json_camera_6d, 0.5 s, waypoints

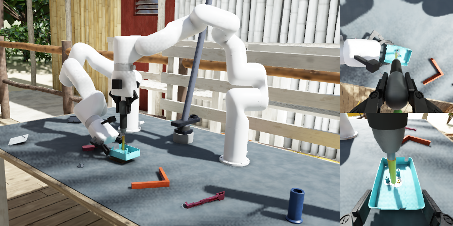R -227 149 1441, 66 63 -41, -63 16 -76, 89. L -188 -23 1382, -3 97 23, 90 13 -43, 35. Camera 518, 4 -97 -22
{"right": {"position": [-0.227, 0.149, 1.441], "rotation": [0.418, -0.759, -0.500, -0.626, 0.159, -0.764], "gripper": 0.089}, "left": {"position": [-0.188, -0.023, 1.382], "rotation": [0.443, -0.191, 0.876, 0.896, 0.127, -0.425], "gripper": 0.035}}

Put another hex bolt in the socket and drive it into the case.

{"right": {"position": [-0.227, 0.149, 1.441], "rotation": [0.419, -0.758, -0.500, -0.627, 0.157, -0.763], "gripper": 0.074}, "left": {"position": [-0.188, -0.024, 1.381], "rotation": [0.442, -0.190, 0.877, 0.897, 0.127, -0.424], "gripper": 0.000}}
